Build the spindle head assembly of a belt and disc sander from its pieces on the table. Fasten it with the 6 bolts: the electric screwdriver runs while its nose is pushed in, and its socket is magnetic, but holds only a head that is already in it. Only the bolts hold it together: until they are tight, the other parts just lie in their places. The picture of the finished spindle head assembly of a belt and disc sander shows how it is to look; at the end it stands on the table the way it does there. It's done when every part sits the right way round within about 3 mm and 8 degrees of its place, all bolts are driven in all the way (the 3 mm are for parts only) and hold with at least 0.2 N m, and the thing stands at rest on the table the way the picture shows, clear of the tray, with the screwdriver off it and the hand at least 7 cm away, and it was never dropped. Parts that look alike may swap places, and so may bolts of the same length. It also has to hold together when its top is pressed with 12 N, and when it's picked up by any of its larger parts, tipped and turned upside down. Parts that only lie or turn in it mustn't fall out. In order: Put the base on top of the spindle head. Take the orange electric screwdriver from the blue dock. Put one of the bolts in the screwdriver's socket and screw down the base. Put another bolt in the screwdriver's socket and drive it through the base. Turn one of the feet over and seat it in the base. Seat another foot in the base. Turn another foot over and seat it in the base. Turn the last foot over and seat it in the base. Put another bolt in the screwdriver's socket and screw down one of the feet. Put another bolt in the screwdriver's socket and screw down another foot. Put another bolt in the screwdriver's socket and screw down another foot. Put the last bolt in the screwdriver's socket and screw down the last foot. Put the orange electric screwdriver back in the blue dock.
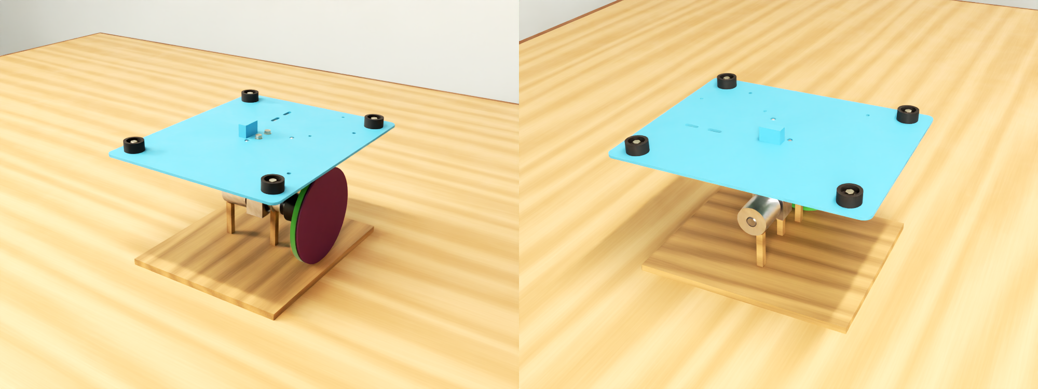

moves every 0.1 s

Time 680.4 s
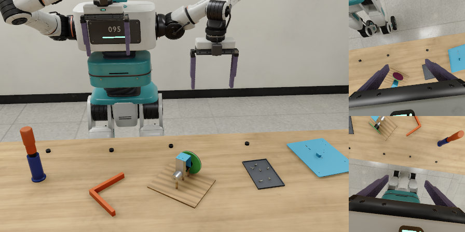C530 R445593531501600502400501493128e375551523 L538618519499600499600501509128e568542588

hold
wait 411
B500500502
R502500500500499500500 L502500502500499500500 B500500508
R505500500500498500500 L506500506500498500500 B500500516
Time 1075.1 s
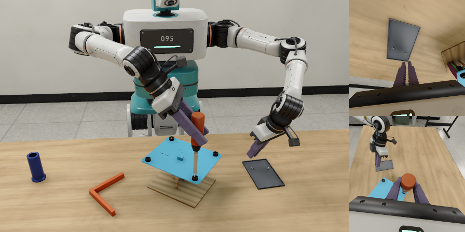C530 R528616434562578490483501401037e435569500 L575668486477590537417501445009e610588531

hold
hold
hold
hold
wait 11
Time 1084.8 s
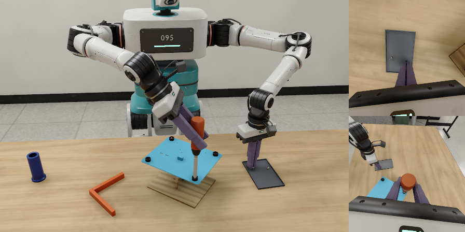C530 R528620435562578490483500401037e434570499 L576680484500600501409501459002e617586540

R501506500 L498477503499509506500
R501507500 L494477504498518513500
R501508499 L490479505496527518500
R501509499 L489480506492532521500
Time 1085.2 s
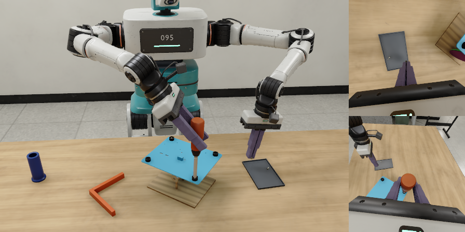C530 R528621435562578489483500401037e434571499 L574669486483599499403483485002e623585548

R501510499 L488479506489533522500
L489479506486532522500
L489479506483531521500
L490479507480530521500
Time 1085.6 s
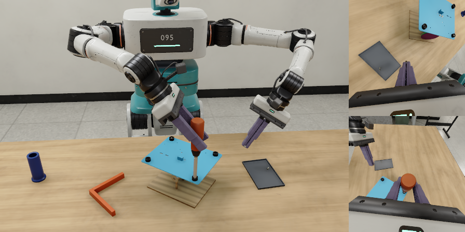C530 R528621434562578489483500401037e434571499 L568660488451587496419456538002e629589561

L490478507478528521500
L490478506475526521500
L490478506473524521500
L490478507471522520500
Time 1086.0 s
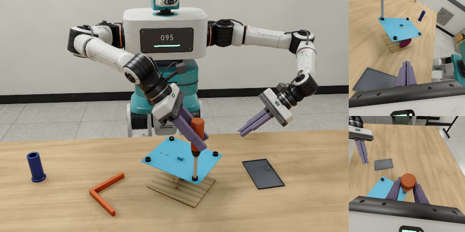C530 R528621434562578489483500401037e434571499 L564651490426567492452457577002e631592569

L490478507470519520500
L489480506470516519500
L487483504472513517500
L480486502482507510500
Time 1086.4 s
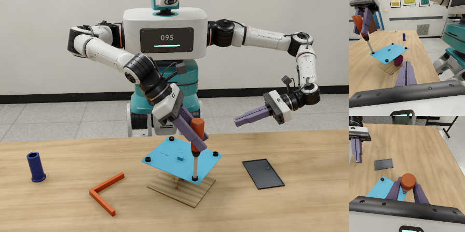C530 R528621434562578489483500401037e434571499 L559641493408539490485489598002e631596572

L472489501493503504500
L475494500
L484499498
L492500498
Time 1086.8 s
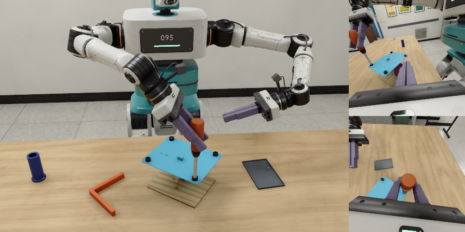C530 R528621434562578490483500401037e434571499 L549637494406532491490500600002e631597570

hold
hold
L501501499
hold
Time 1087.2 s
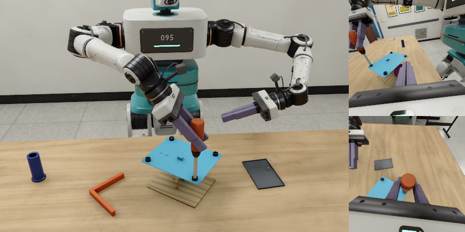C530 R528621434562578490483500401037e434571499 L547636494406532491490500599002e631597570

hold
hold
hold
hold
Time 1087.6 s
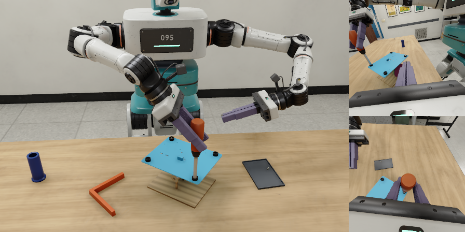C530 R528621434562578490483500401037e434571499 L547637494406532491490500599002e631597570

hold
hold
hold
hold
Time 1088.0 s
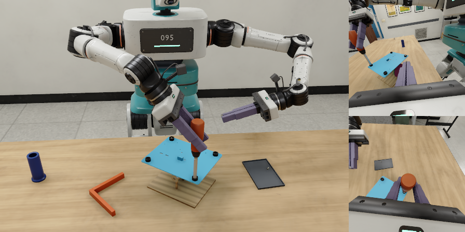C530 R528621434562578490483500401037e434571499 L547637494406532491490500599002e631597570

hold
hold
hold
hold
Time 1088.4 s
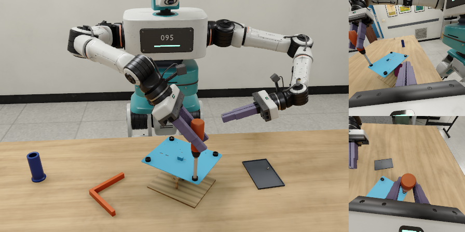C530 R528622434562578490483500401037e434571499 L547637494406532491490500599002e631597570

hold
hold
hold
hold
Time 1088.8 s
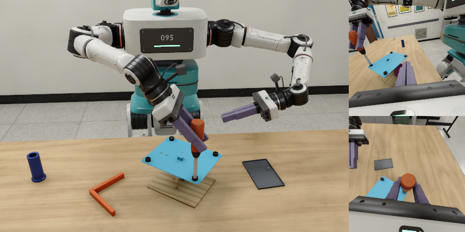C530 R528622434562578490483500401037e434571499 L547637494406532491490499599002e631597570

hold
hold
hold
hold
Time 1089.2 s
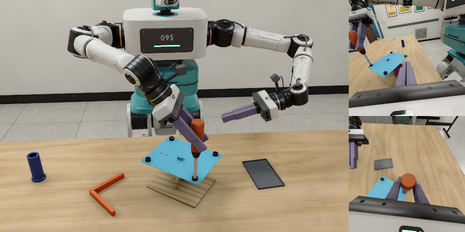C530 R528622434562578490483500401037e434571499 L547637494406532491490499599002e631597570

hold
hold
hold
hold
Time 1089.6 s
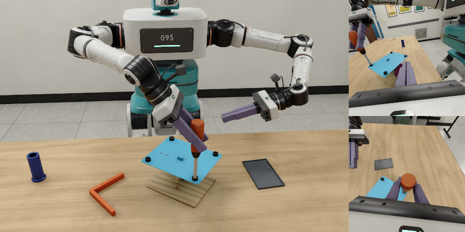C530 R528622434562578490484500401037e434571499 L547637493406532491490499599002e631597570

hold
hold
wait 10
R501504499
R501500500
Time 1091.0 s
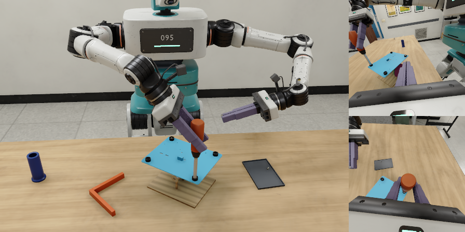C530 R528622434562578490483500401037e434571499 L547637494406532491490499599002e631597570

R501495500
R500491500
R501483501
R502472504
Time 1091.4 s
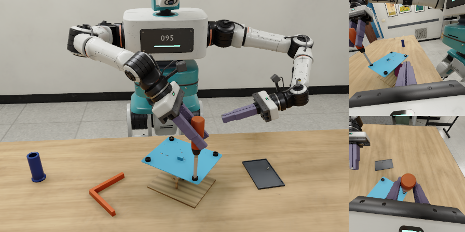C530 R528618434562577490483500401037e434569500 L547637493406532491490499599002e631597570

R504472512500497500500
R508478528500493501500
R512483541500489501500
R513485548500488501500
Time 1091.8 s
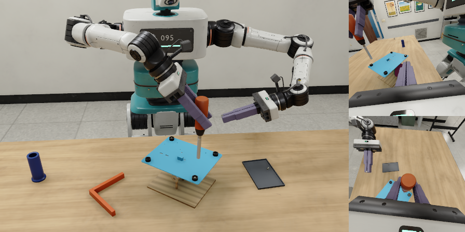C530 R532608446562578495493500400037e432563501 L547637493406532491490499599002e631597570

R514486551501487501500
R513486551501487500500
R513486551501487500500
R513487550500487500500
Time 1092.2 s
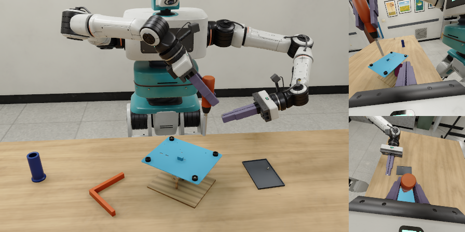C530 R537603466561579506510500400037e429558503 L547637493406532491490499599002e631597570

R514487550500487499500
R514488550501487499500
R516489545501489499500
R523493534501492499500
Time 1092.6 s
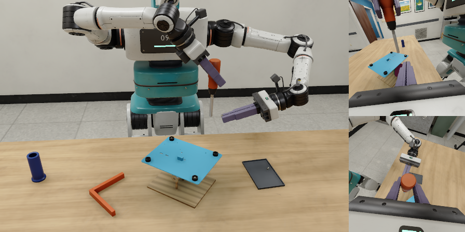C530 R543597489560578518529500404037e431555505 L547637493406532491490499599002e631597570

R525497521501495499500
R520500509
R512501502
R505500500
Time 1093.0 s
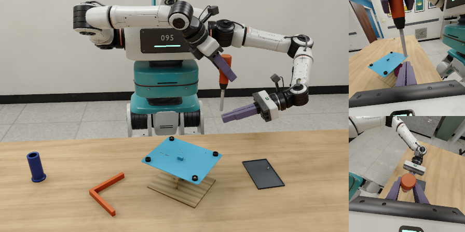C530 R553597497559577523535501406037e439555505 L547637493406532491490499599002e631597570

hold
hold
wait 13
L500500500500500500506
L499497500500500503500e501497499
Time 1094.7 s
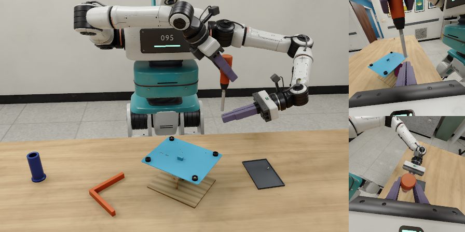C530 R553597497559577522534501406037e439555505 L547637493406532491490499599002e631597570

Re502498503 L498494500500500506500
R500499500 L498492500499500508500
L499493501499500508500
L499494499
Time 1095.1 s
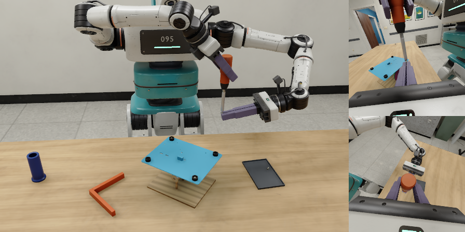C530 R553597497559577522534501406037e439554506 L547634493403521490490499599002e631597570

L500494498
L500496500500500501500
L501496501499500503500
L501496502499500504500
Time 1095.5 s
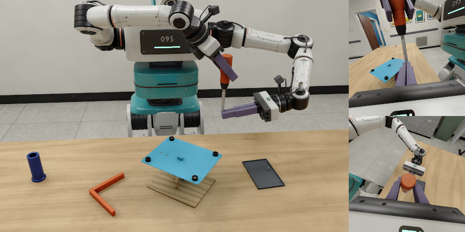C530 R553596497560577522534501406037e439554506 L547632493402519490490499599002e631597570

L500496501500500505500
L499495501500500505500
L498494500499500506500
L497494500499500507500
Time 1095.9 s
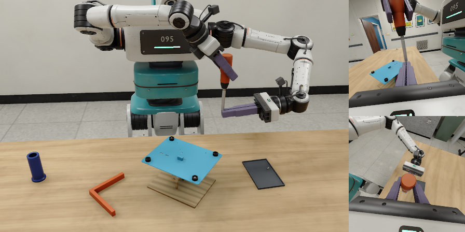C530 R553596497560577523534501406037e439554506 L547631493401512490490499599002e631598570

L497495499499500507500
L498496499499500506500
L499496499500500506500
L499497500500500506500
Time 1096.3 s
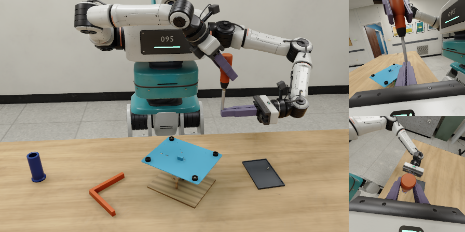C530 R553596497559577522534501406037e439554506 L546631493401505490490499599002e630600568

L499498501499500505500
L499502501
L499505501
L499504501
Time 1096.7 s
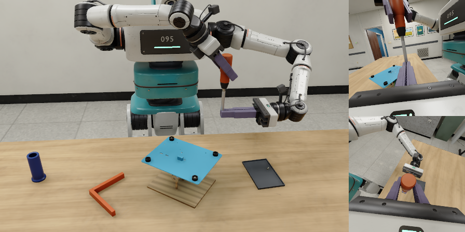C530 R553596497559577523534501406037e439554506 L546632493401500490490499599002e630602567

hold
hold
hold
hold
hold
L500500500
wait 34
